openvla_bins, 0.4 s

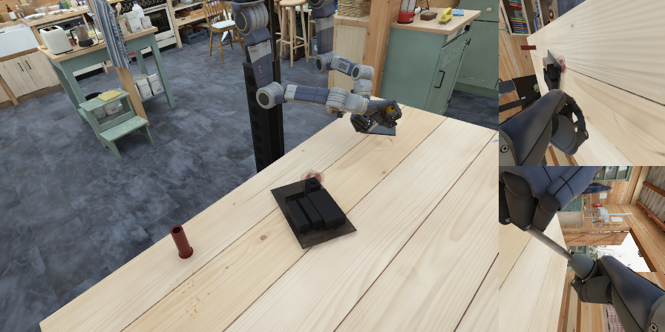R 522 -136 1053, 61 78 -14, 79 -59 16, 0, tips 36 63 103, 20 35 71, 6 34 70, -9 31 65, -22 31 61. L 494 -144 1220, 60 80 -4, 80 -59 6, 0, tips 18 -41 105, 20 -50 106, 7 -45 63, -10 -43 56, -22 -42 51. Base. Camera 1562, -12 -77 -62

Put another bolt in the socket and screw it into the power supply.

120 133 127 128 136 165 0 128 128 128 128 128 128 128 128 128 128 128 128 128 128 128 129 128 129 128 120 91 0 126 135 134 126 123 134 128 128 130 129 128 130 129 129 129 128 128 128
